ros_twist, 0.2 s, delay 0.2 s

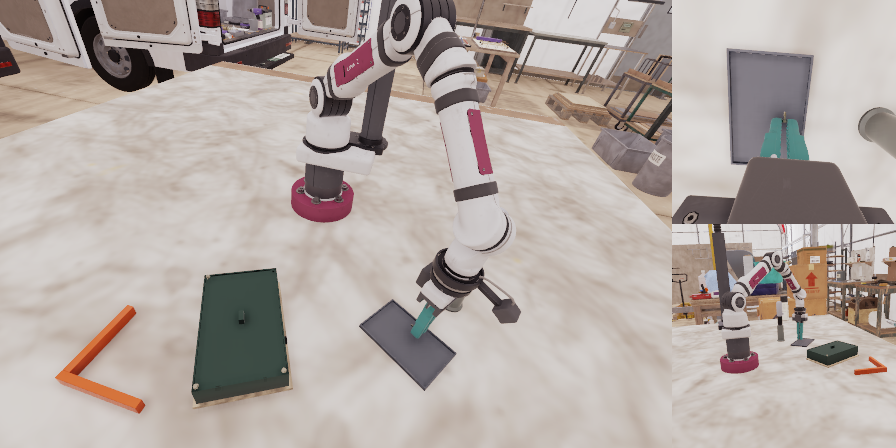R 344 274 791, -4 -6 -100, -81 58 0, 6. Camera 697 155 1258, -78 -12 -62, -23 97 10

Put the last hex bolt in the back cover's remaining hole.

twist: {linear: {x: -0.002, y: -0.003, z: 0.027}, angular: {x: -0.03, y: 0.01, z: 0.15}}
gripper: {position: 0.000}
